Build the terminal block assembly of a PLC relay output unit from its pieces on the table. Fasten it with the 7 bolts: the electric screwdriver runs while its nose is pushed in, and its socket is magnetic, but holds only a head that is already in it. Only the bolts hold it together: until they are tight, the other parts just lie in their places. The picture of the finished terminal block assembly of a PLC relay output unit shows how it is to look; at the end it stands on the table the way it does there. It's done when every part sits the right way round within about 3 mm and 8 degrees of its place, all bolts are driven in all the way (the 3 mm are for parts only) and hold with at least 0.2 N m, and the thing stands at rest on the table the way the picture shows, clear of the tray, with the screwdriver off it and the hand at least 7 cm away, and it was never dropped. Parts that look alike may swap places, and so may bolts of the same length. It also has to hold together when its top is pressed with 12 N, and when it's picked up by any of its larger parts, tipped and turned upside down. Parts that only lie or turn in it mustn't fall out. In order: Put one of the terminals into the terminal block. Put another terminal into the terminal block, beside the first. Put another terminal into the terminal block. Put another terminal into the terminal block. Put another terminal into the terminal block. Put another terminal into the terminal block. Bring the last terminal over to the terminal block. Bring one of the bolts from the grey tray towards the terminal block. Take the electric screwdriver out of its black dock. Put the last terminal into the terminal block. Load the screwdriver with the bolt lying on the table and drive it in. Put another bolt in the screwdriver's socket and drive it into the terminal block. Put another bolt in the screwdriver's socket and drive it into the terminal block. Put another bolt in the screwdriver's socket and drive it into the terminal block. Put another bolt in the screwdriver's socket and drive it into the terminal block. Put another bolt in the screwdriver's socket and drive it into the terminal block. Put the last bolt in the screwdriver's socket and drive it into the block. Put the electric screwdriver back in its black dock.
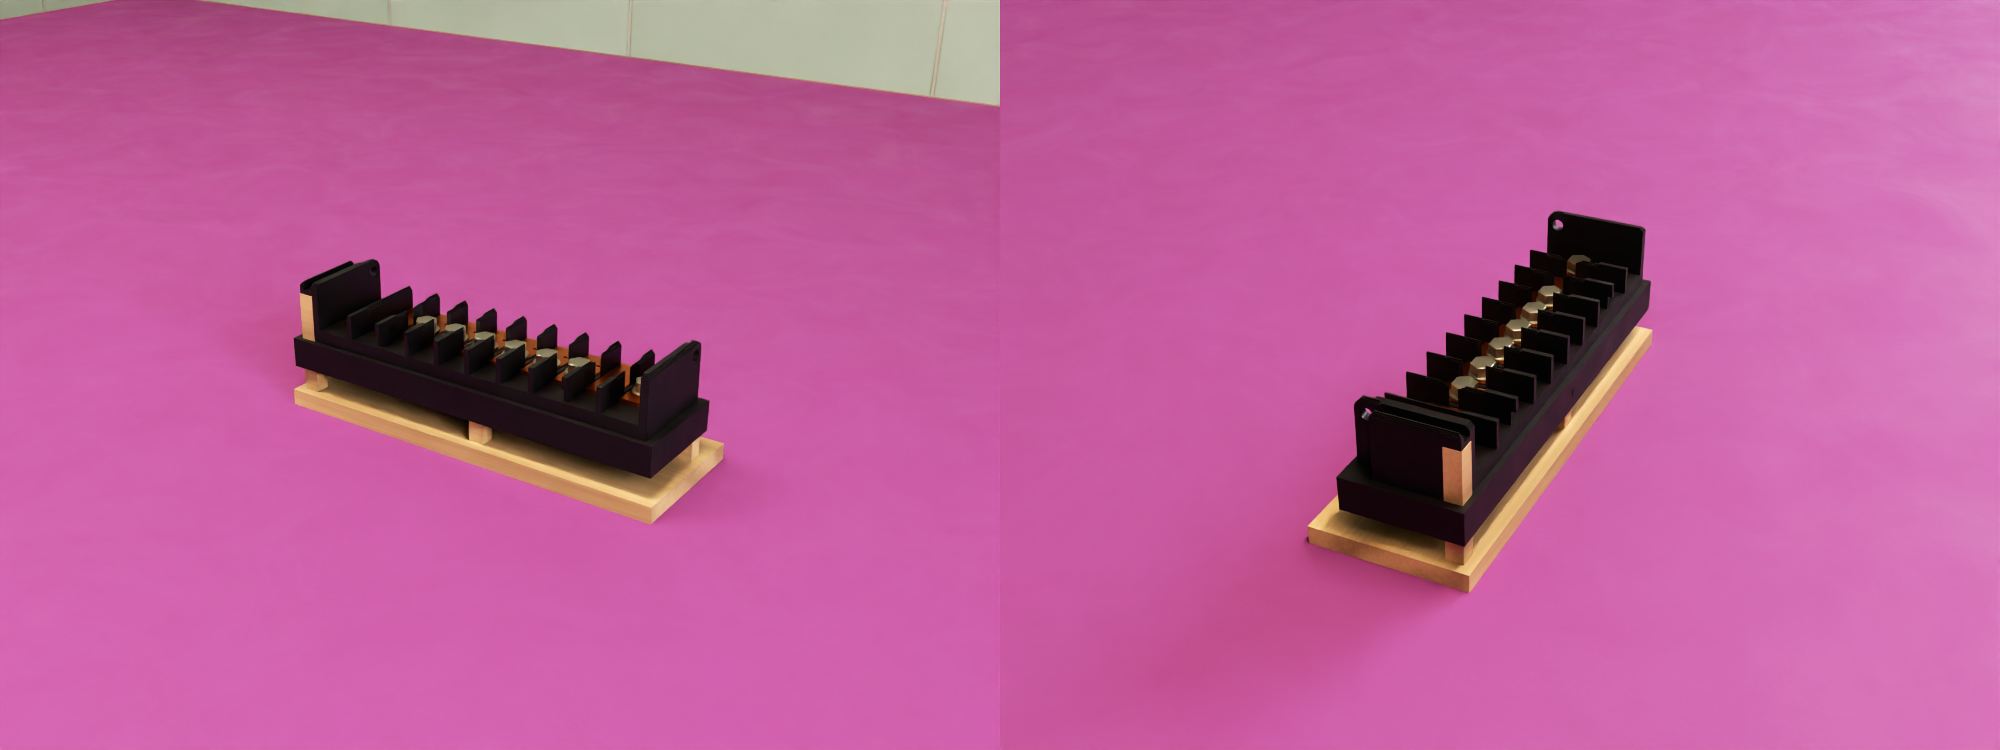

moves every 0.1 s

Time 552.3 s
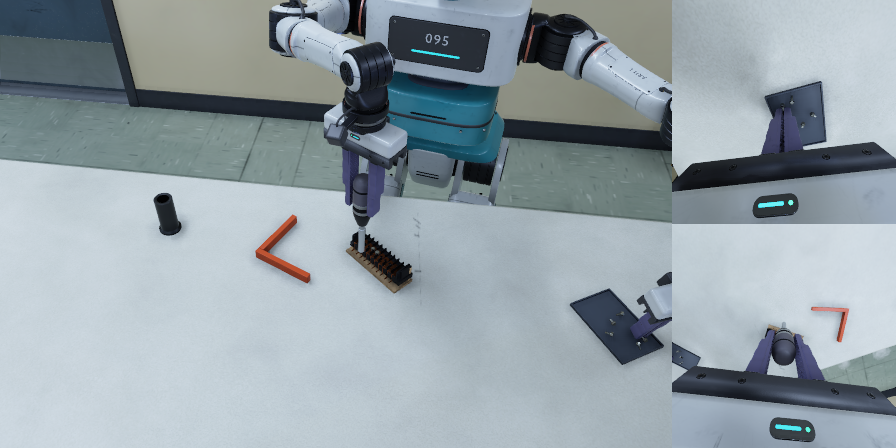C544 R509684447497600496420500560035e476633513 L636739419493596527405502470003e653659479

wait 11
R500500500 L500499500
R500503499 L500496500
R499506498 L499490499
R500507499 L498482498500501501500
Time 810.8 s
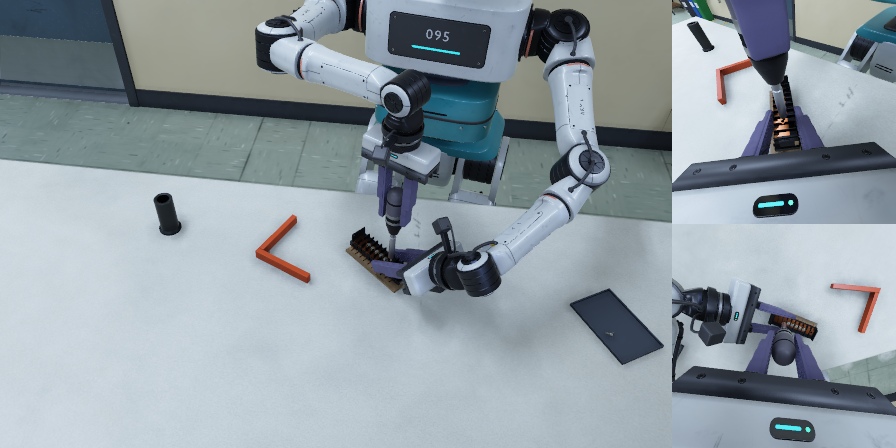C544 R525704460497600496417500556035e470641512 L520731467448559562575498566038e609684473

R498500499
R498501498
hold
R500501500
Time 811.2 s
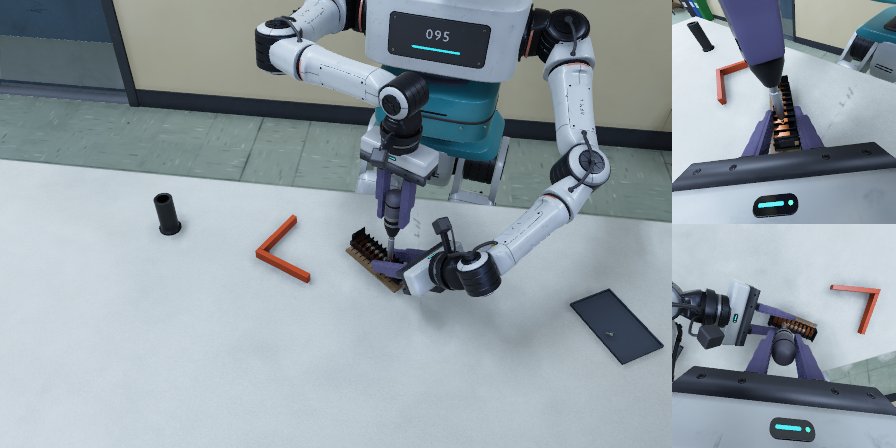C544 R524704459497600496417500556035e469641512 L520731467448559562575498566038e609684473

R500501500
R499502500
hold
R500500501
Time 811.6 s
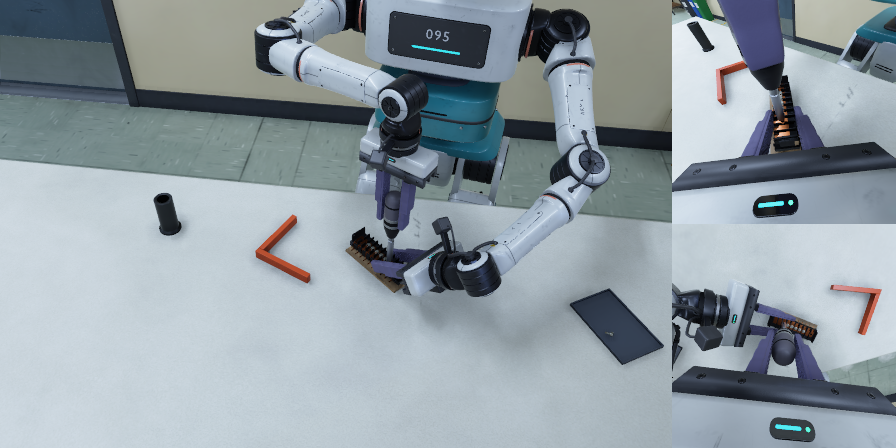C544 R524705459497600496417500556035e469642512 L520731467448559562575498566038e609684473

R501500501
R501501501
hold
hold
R500500500
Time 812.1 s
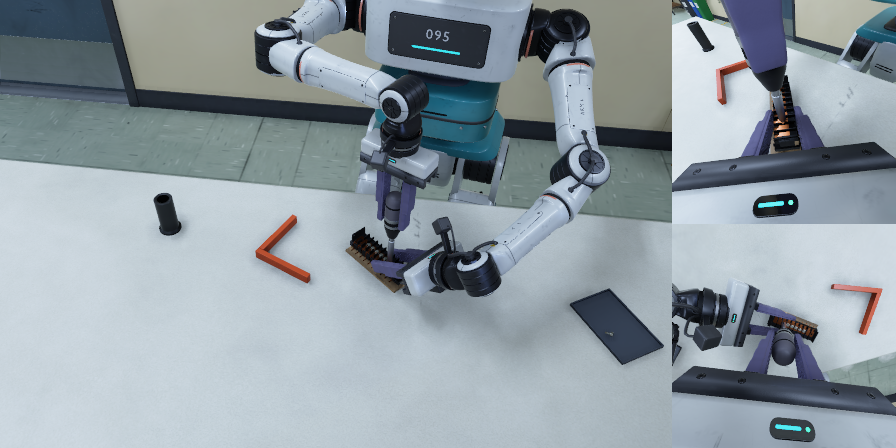C544 R524706460497600496417500556035e469642512 L520731467448559562575498566038e609684473

hold
hold
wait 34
R500500500
R500501500
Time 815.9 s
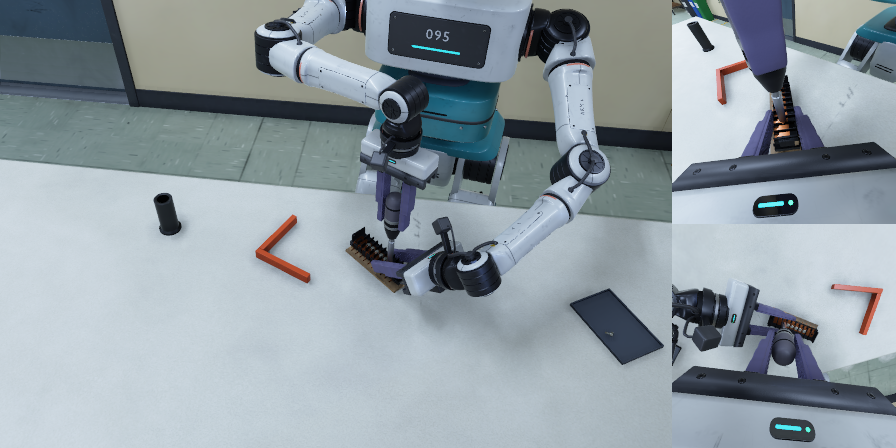C544 R524706460497600496417500556035e469642512 L520731467448559562575498566038e609684473

R499502500
hold
R499501499
R500501498
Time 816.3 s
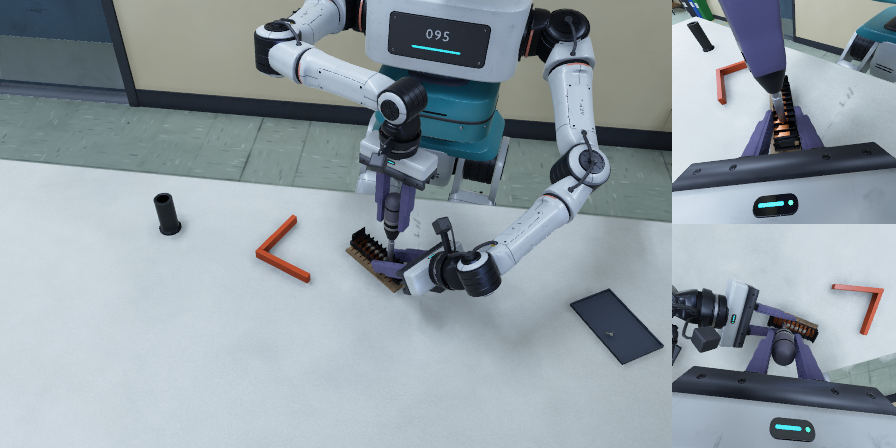C544 R524707460498600496417500556035e469643512 L520731467448559562575498566038e609684473

R501501499
R502501500
R502501502
R501501503
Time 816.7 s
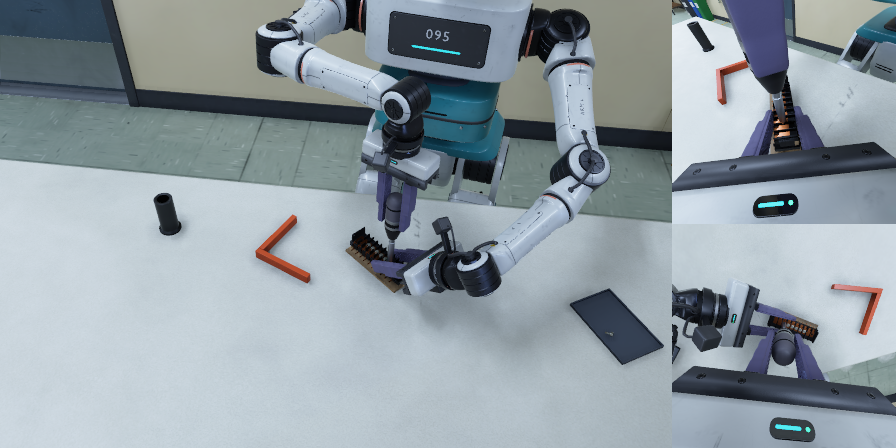C544 R525707460496600496417499556035e470642512 L520731467448559562575498566038e609684473

R499502503
R498502502
R498502500
R498502498
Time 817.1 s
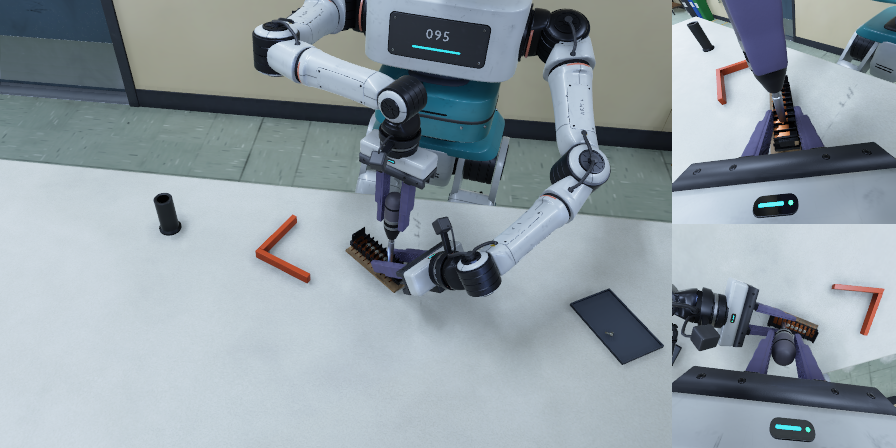C544 R524707460498600495417501555035e468643513 L520731467448559562575498566038e609684473

R499502498
R501501500
R501502501
R501503501
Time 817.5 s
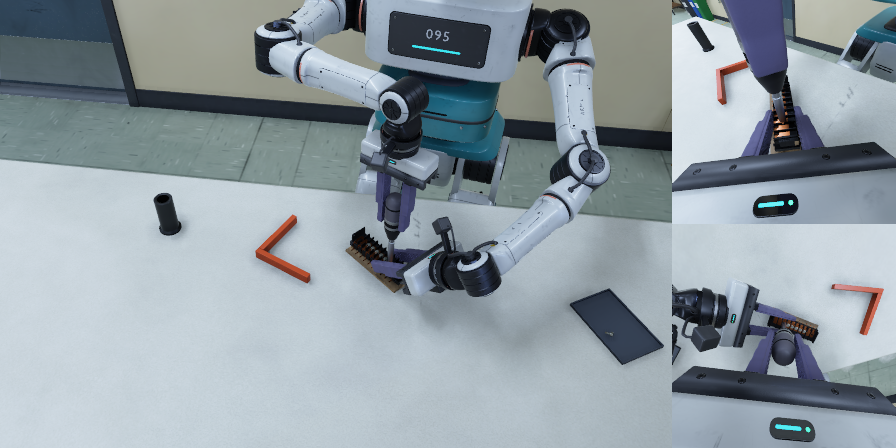C544 R524707460497600496417500555035e469643512 L520731467448559562575498566038e609684473

R501504500
R500505500
R500505500
hold
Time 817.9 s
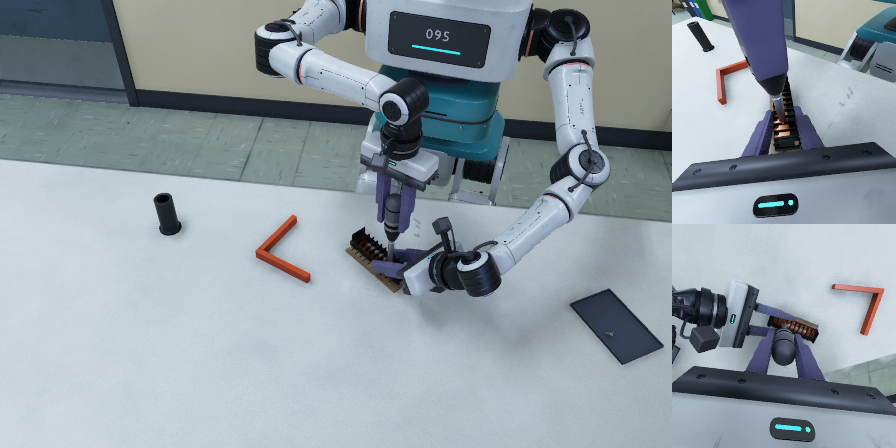C544 R525707460497600496417500555035e469643512 L520731467448559562575498566038e609684473

hold
R500504500
hold
R500504500
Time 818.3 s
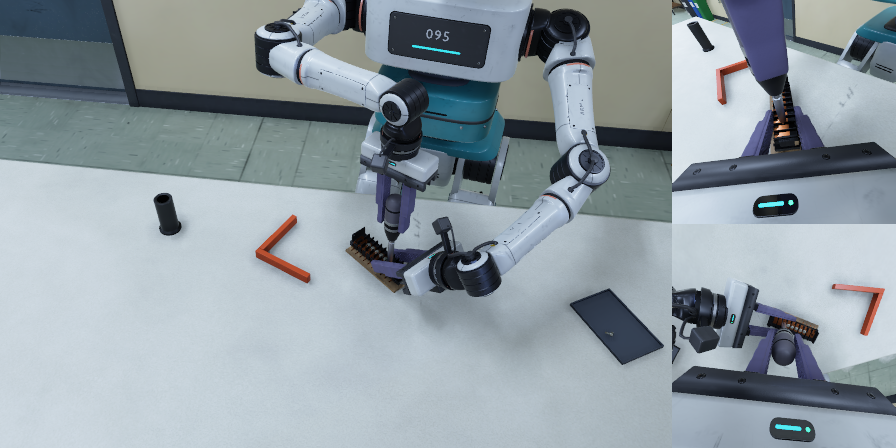C544 R525707460497600496417500555035e469643512 L520731467448559562575498566038e609684473

R500505500
hold
hold
hold
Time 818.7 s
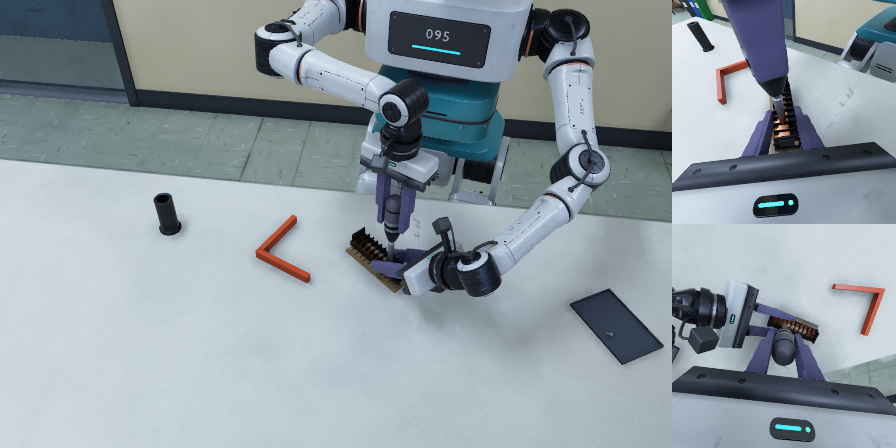C544 R525708460497600496417500555035e469643512 L520731467448559562575498566039e609684473

hold
R500504499
R500505499
hold
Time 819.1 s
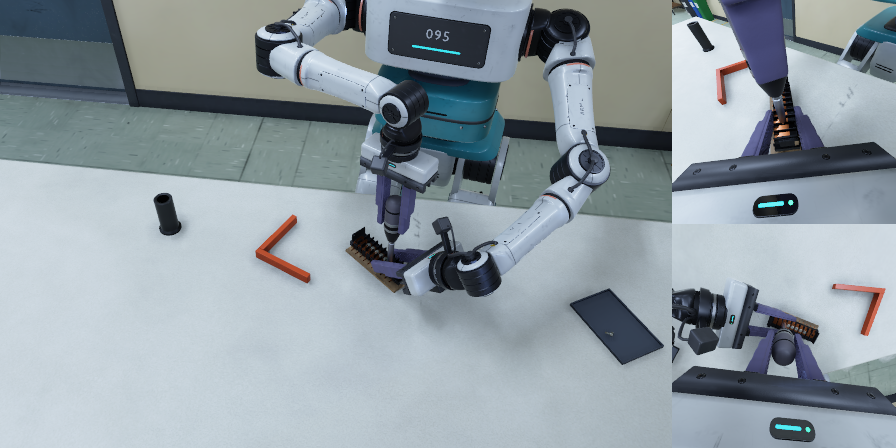C544 R525708460497600496417500555035e469643512 L520731467448559562575498566039e609684473

hold
L500500500499500499500
R500504500 L500501500
hold
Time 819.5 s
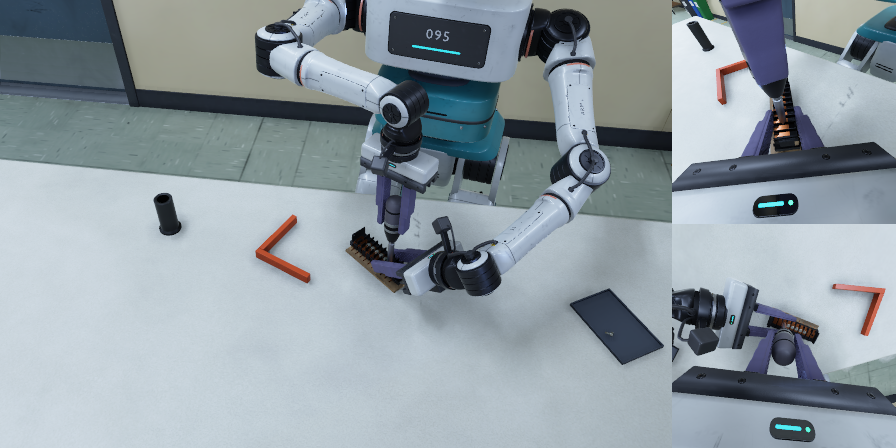C544 R525708460497600496417500555035e469643512 L520731467448559562575498566039e609684473

R500504500
hold
R500504500
hold
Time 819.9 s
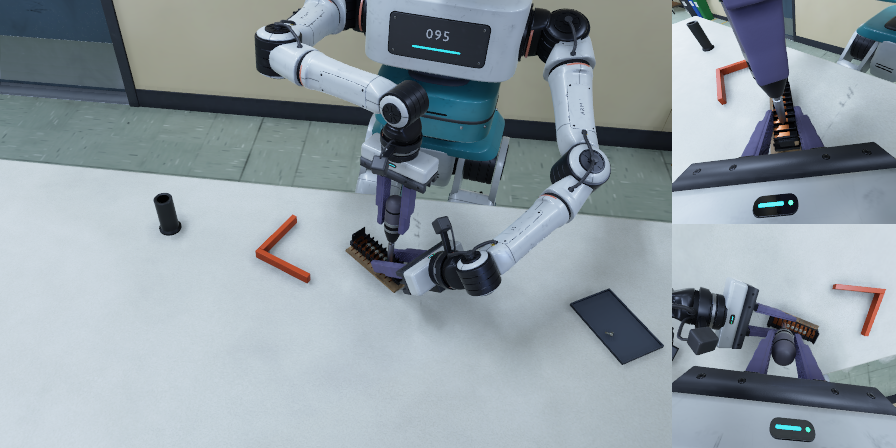C544 R525708460497600496417500555035e469644512 L520731467448559561575498566038e609684473

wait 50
R500503500
R500502500
R500500500
R501497500
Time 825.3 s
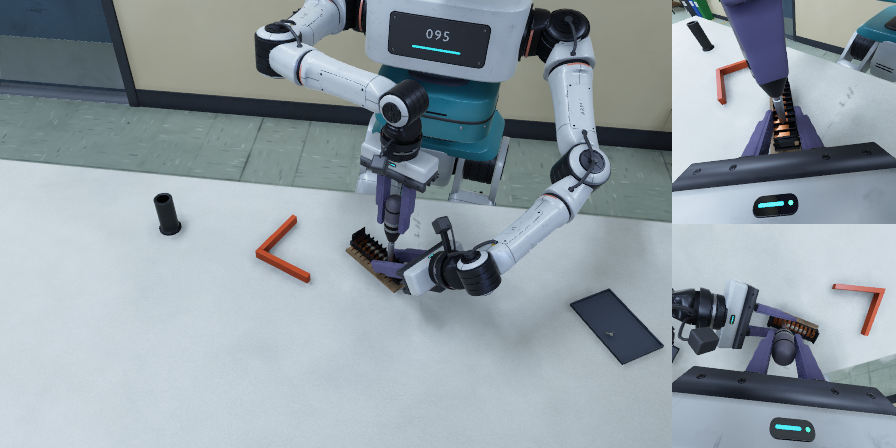C544 R525708460497600496417500555035e469643512 L520731467448559561575498566038e609684473

R501495500
R501492500
R500489500
R499490500
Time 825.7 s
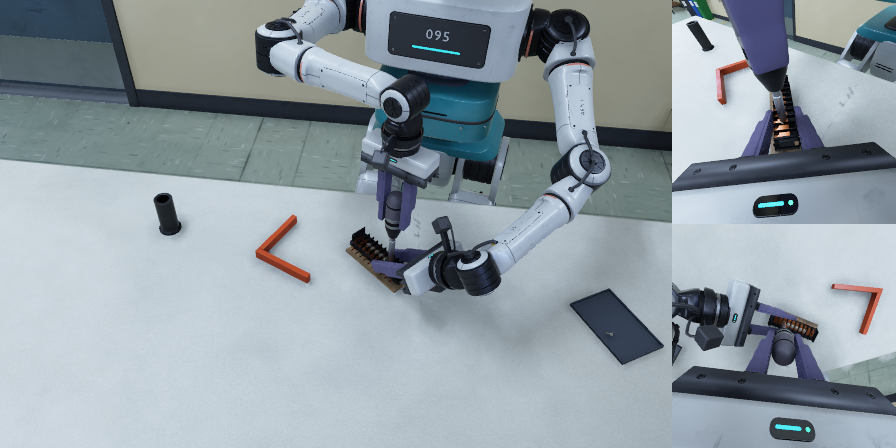C544 R525705460497600496417500555035e469642512 L520731467448559561575498566038e609684473

R499493500
R499495500 L500501500499500499526
R500497500
hold
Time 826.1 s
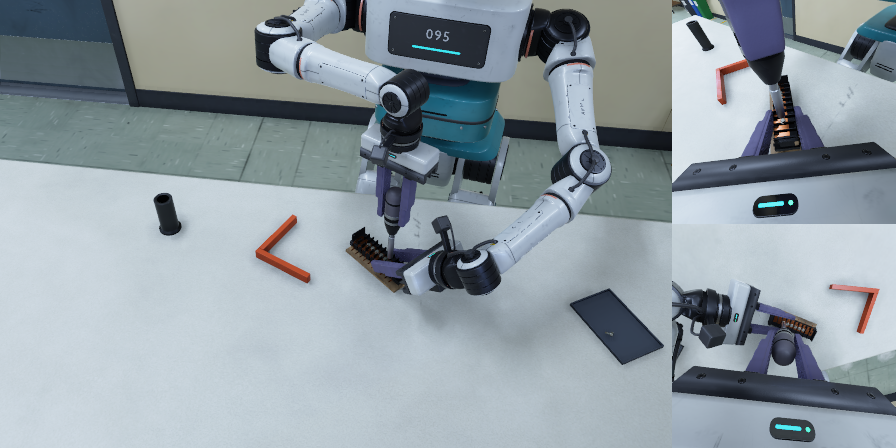C544 R524703460497600496417500556035e469641513 L520731467448559561575498566039e609683473

hold
hold
hold
hold
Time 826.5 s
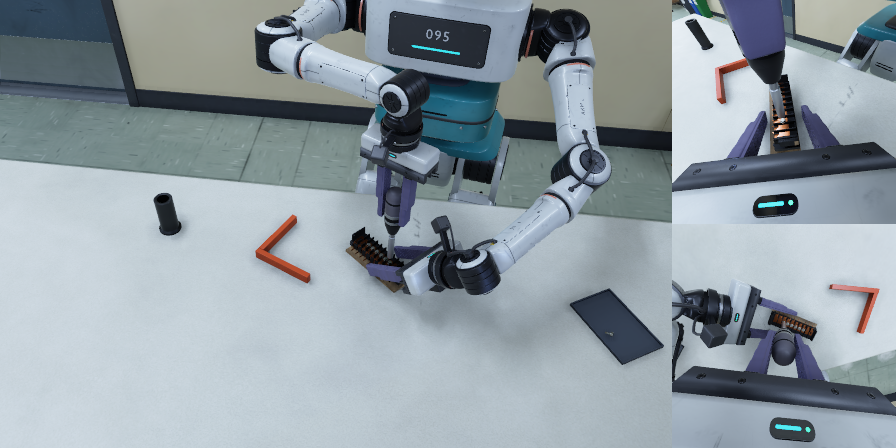C544 R524703460497600496417500556035e469641513 L520732467448560561575498566064e609683473

R500497500 L500497499
R500493500 L502493497
R499486498 L506487494
R497479496 L509481490
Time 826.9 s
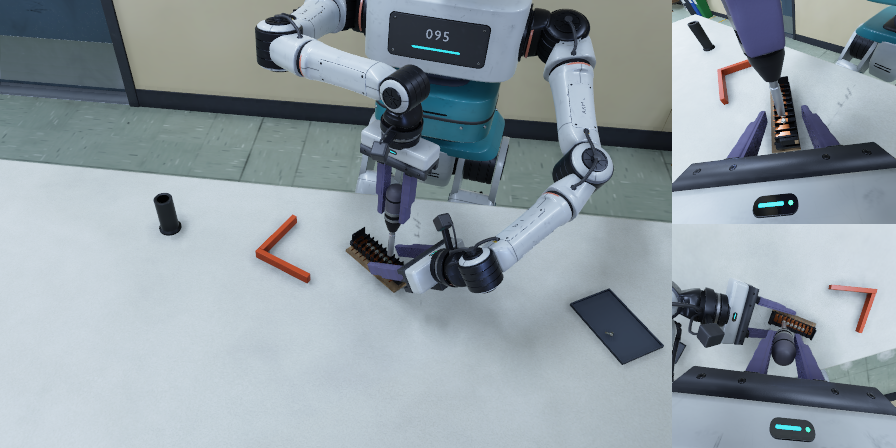C544 R524700459497600496417500556035e470640513 L521729466448560561575498566064e610682473

R491474492 L512476487501499499500
R483472487 L516474484502497496460
R477474482 L520478483503494491460
R474480478 L523484485505489486460
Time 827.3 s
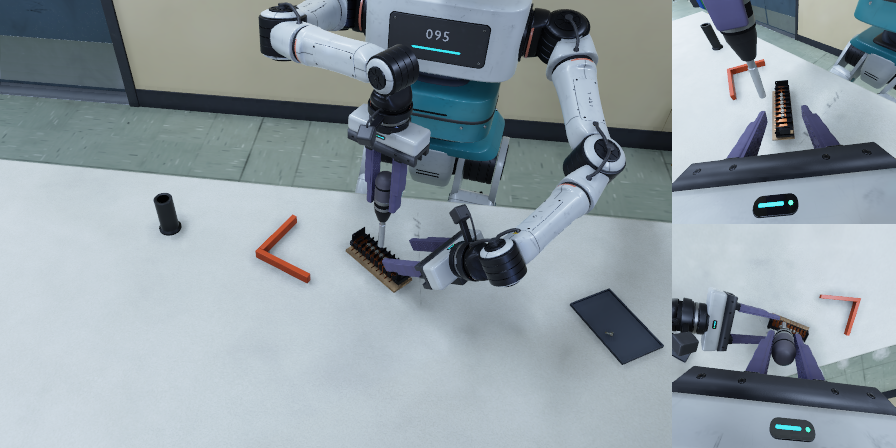C544 R517689454497600496417500556035e472634513 L528718459449562560571491570064e613675471

R476487480 L527492487508484481500
R481491484 L532500486509480477460
R488494490 L533504488510477474474
R495497496 L533504490510476474500
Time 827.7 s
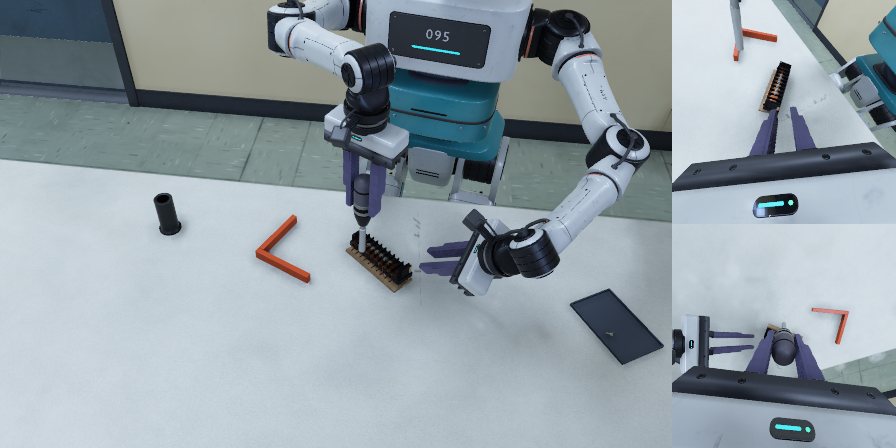C544 R509685447497600496417500555035e476633512 L539717452455571554539461583024e622670470

L532504490509475475500
L530505490508473475500
L530505490507472476500e520485502
L532503489506472477500
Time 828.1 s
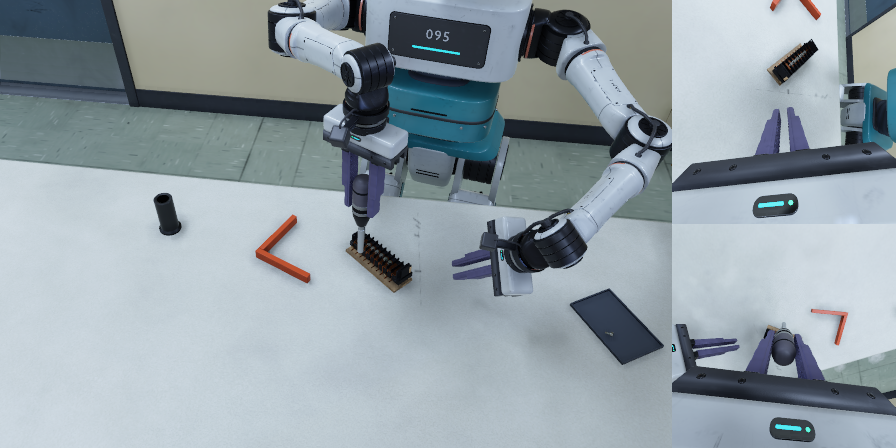C544 R509685446497600496417500556035e476633512 L552720446463580547486445583014e631664471

L533502489506471478500
L533502488506470479500
L533503488505469479500
L532504488504469480500
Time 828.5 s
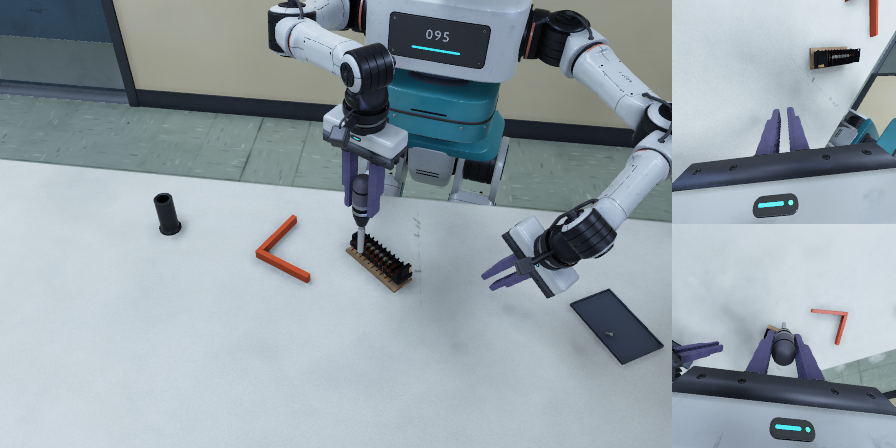C544 R509685446497600496417500556035e476633512 L567722439471588538435452559014e640659473

L533504488503468481500
L534504488502468482500
L534504488501467483500
L533503487501466484500
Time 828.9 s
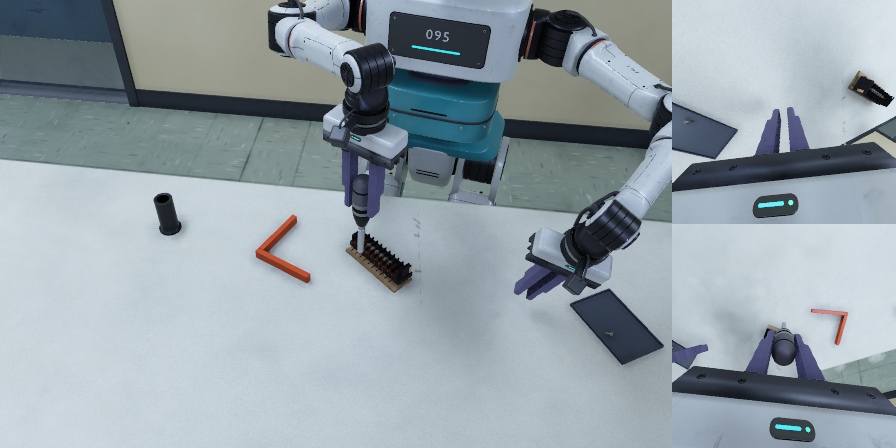C544 R509685447497600496417500556035e476633512 L581725433478593530407470522014e647656476

L534503488500466485500
L533502488499466486500
L533502488498465487500e514491508
L533503488497465488500
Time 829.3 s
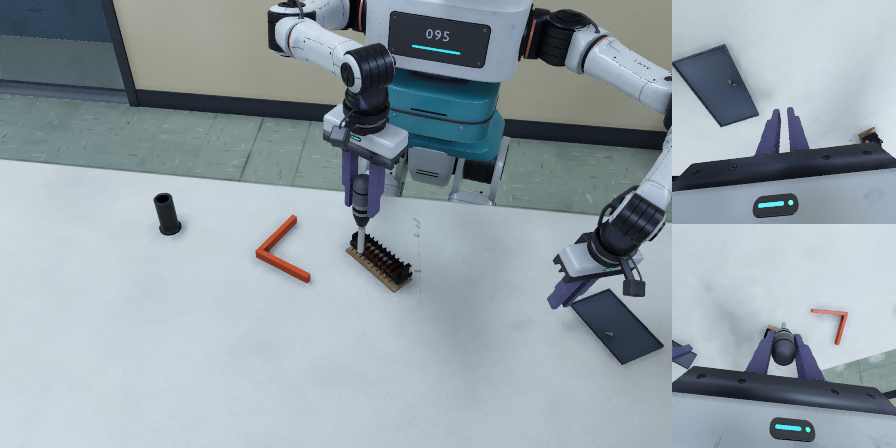C544 R509685446497600496417500555035e476632512 L600726426486597518407494464014e653653480

L533503489497465489500
L532502488496465490500
L530501489495467491500
L526502492495471493500
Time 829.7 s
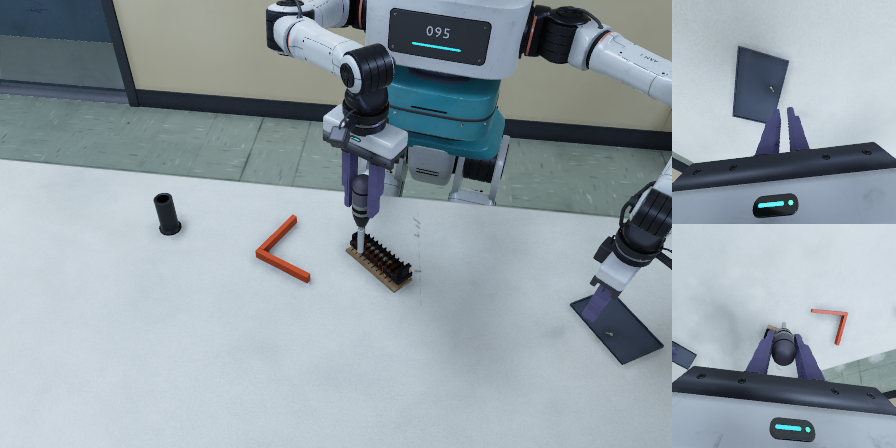C544 R509685446497600496417500556035e475632512 L614727421494599508433502426014e659651483

L520502494496478496500
L513501495498485497500
L508501497499492498500
L502500499499497499500
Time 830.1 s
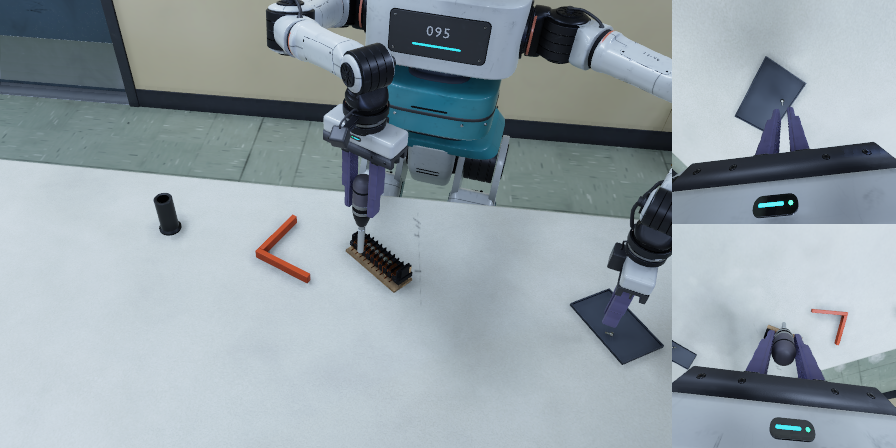C544 R509685446497600496417500556035e475632512 L623728419498600502459501409014e661651485

hold
L500500501
hold
hold
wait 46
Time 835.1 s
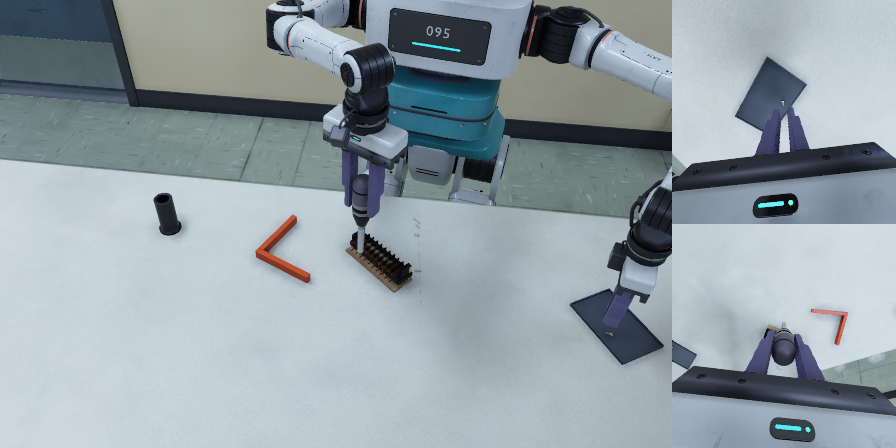C544 R509685447497600496417500556035e475632512 L623728420499600501460501409014e661651485

L502502499500502500500
L504504499500504500500
L505507497500507500500
L507509496500509500500
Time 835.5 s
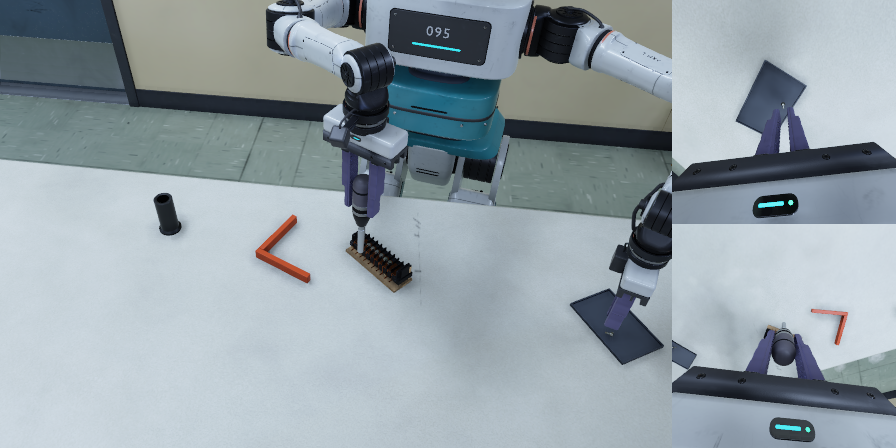C544 R509685447497600496417500556035e475632512 L625729419499600502454501411014e661652485

L507510496500510500500
L507510496500509500500
L505510497500507500500
L502509498500504500500
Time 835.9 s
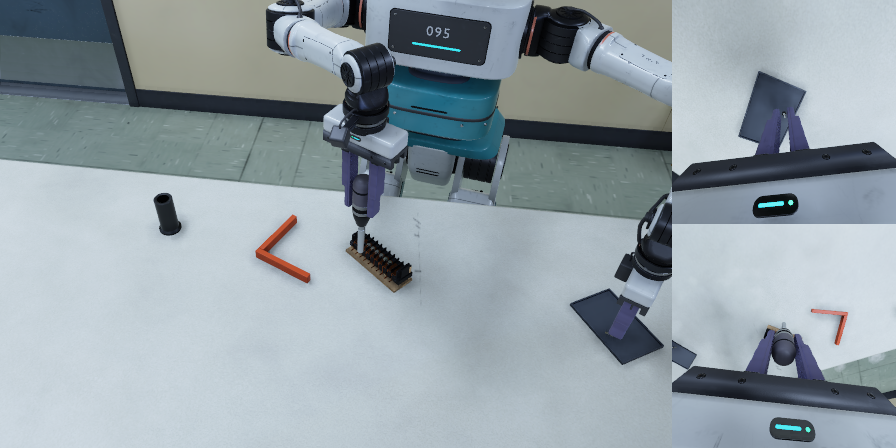C544 R509685447497600496417500556035e475632512 L627734417499600502442501418014e661653485

L501508499
L501507500
L501506501
L501505501
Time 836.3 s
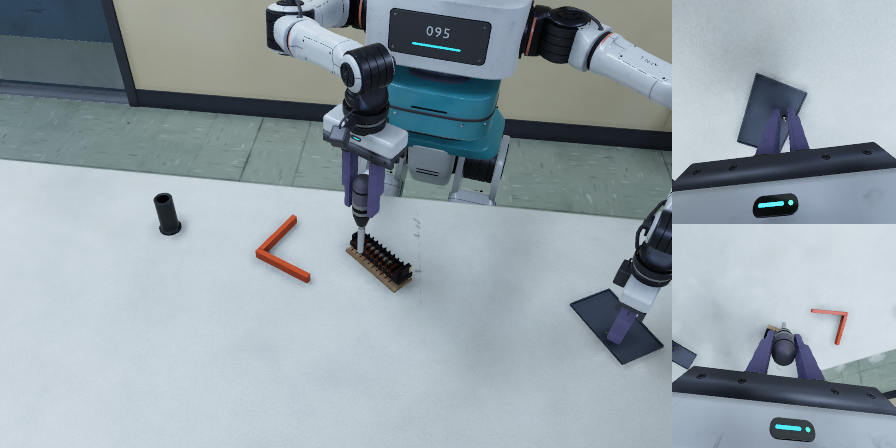C544 R509685447497600496417500556035e475632512 L627737417499600502441501419014e660655485

L500503500
hold
hold
L500500500500501500487
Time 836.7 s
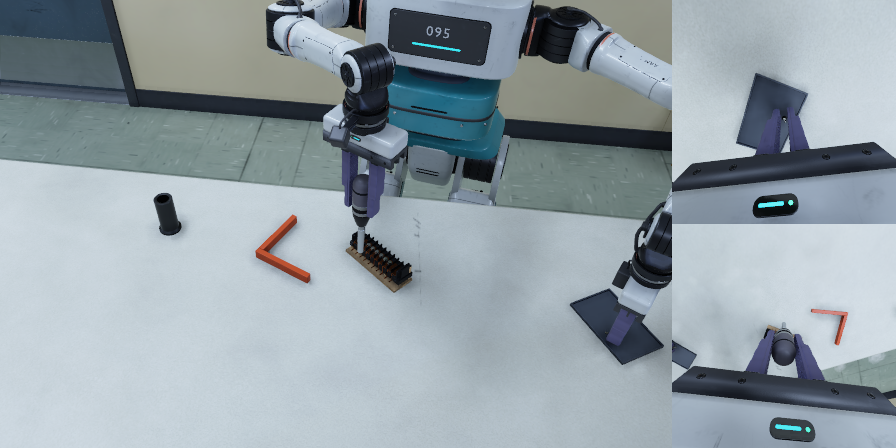C544 R509685447497600496417500556035e475632512 L627738417499600502442501419014e660655485

hold
hold
hold
hold
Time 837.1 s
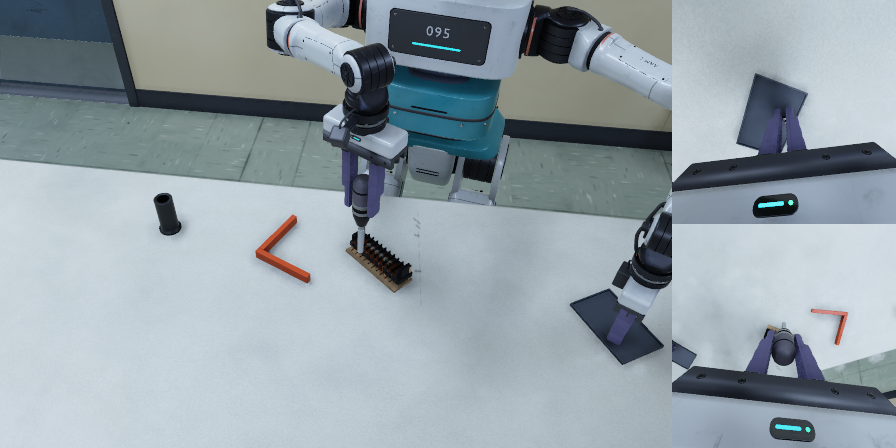C544 R509685447497600496417500556035e475632512 L627738417499600502441501419008e660655485

hold
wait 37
L500498500
L500495501
L502491502
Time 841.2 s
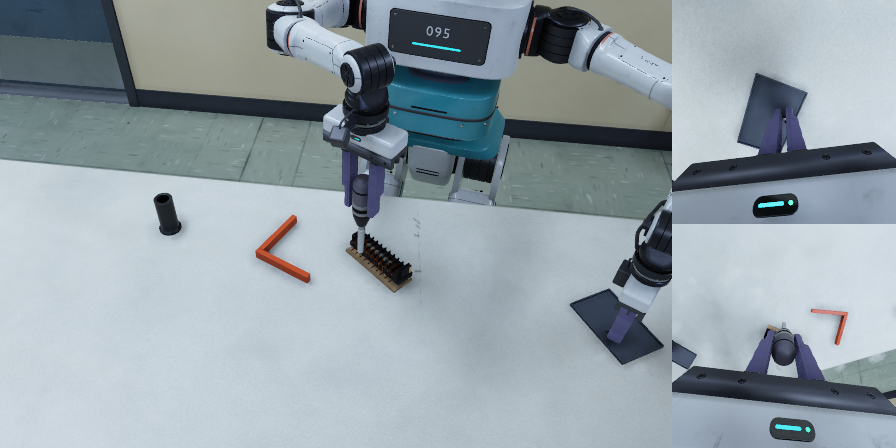C544 R509685446497600496417500556035e475632512 L627737417499600502441501419008e660655485

L504489503
L505491502
L505495501
L504501501
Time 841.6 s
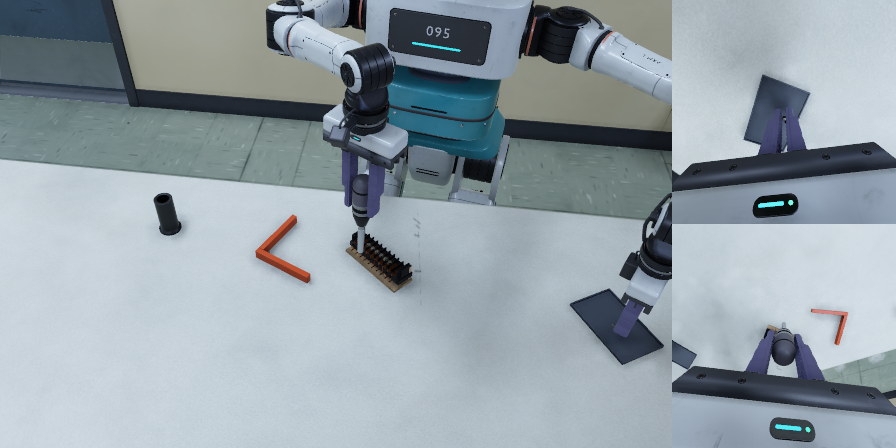C544 R509685447497600496417500556035e475632512 L629734418499600502441501419008e662653486

L503507501
L502509501
L501507500
L500505500
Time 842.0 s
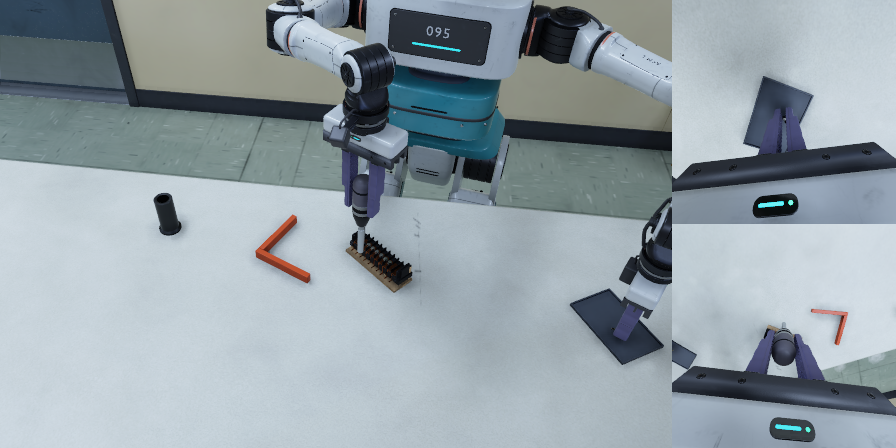C544 R509685447497600496417500556035e475632512 L630737418499600502441501419008e662654486

L499504500500500500515
L500502500500500500506
hold
hold
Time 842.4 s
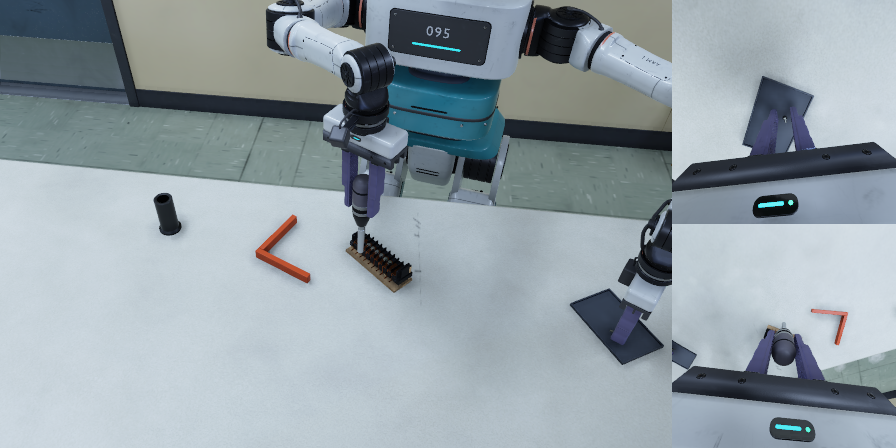C544 R509685447497600496417500556035e475632512 L630738418499600502441501419023e662655486

hold
hold
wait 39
L499499500
L499497500
